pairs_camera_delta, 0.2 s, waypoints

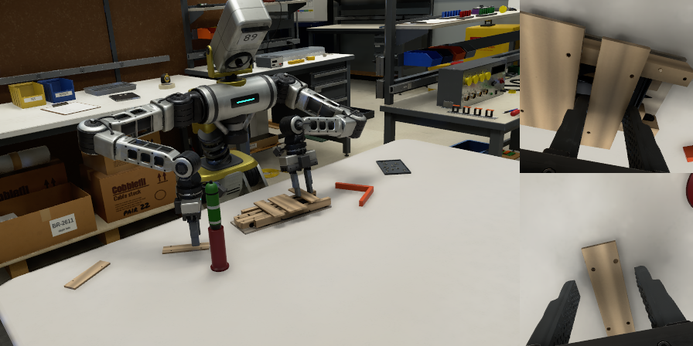R -175 173 1324, 7 94 33, 8 33 -94, 55. L 138 57 1519, 19 97 12, 87 -22 45, 34. Base. Camera 1398, -7 -94 -34

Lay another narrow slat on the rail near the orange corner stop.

R: position x=+2 y=+12 z=+5 rotation rx=+0.1 ry=-0.2 rz=+0.5 | L: position x=+1 y=+5 z=+2 rotation rx=-0.1 ry=+0.6 rz=-0.3 grip=-33 | base forward=+0 left=+0 turn_left=+0.0
